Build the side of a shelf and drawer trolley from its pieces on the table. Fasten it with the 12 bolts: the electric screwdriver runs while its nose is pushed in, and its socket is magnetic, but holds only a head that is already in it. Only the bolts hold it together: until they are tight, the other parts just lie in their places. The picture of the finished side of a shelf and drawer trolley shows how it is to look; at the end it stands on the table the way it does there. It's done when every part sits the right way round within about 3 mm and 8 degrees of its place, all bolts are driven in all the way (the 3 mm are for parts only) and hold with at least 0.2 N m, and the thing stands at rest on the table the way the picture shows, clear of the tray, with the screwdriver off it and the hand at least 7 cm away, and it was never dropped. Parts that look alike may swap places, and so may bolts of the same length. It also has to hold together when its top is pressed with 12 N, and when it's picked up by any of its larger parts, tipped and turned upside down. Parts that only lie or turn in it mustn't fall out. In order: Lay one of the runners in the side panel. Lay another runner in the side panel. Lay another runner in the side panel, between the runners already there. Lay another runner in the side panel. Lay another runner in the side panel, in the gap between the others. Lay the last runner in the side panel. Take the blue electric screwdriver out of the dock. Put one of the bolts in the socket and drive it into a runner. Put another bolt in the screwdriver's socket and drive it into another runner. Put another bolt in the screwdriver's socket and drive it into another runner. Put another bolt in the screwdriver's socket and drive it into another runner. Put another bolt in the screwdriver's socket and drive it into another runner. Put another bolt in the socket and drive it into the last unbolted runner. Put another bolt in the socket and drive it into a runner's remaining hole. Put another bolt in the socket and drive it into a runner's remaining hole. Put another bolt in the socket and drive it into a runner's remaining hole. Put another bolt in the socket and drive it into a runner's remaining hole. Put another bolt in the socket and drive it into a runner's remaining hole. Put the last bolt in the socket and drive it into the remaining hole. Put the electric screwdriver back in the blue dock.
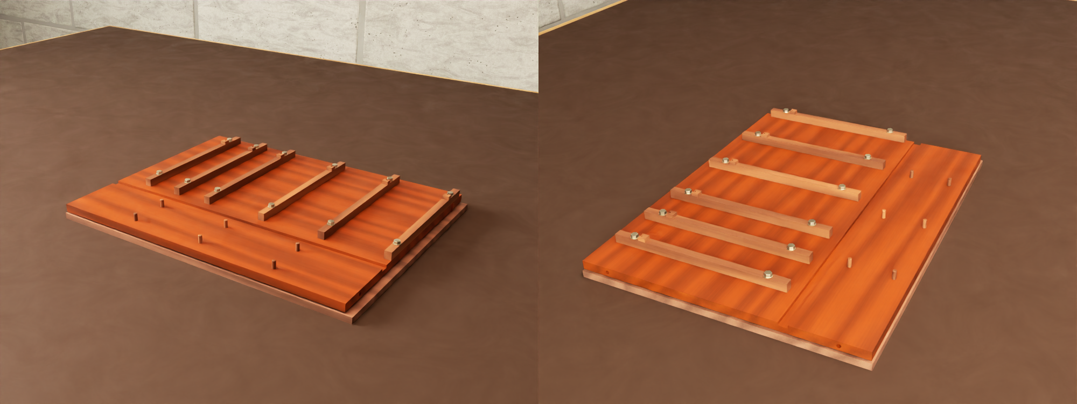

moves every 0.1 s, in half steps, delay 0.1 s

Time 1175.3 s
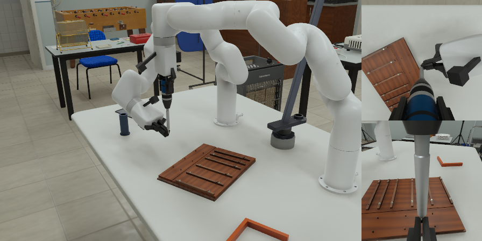C523 R482637555570538439435500424002e511546631 L485593553500600500452500588037e584547517

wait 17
L502498499
hold
hold
hold
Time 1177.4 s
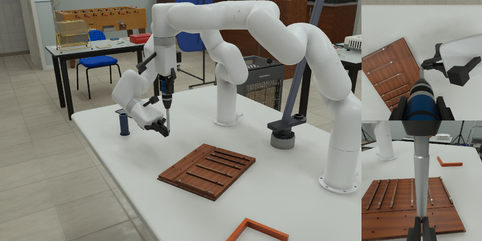C523 R482637555570538439435500424002e511546631 L485593553500600500452500588037e584547517

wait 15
L500500500
L500502500
L500502500
L500500500500502500500
L500500500500516500500
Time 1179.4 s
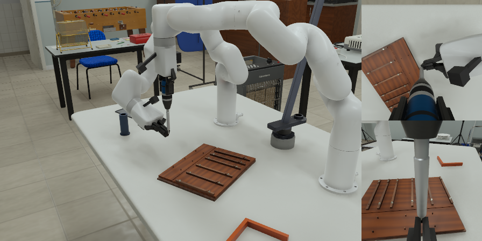C523 R482637555570538439434500424002e511546631 L485594553500600500452500588037e584547517

L500500500500532500500
L500500500500538500500
L500500500500538500500
L500498497500540500500
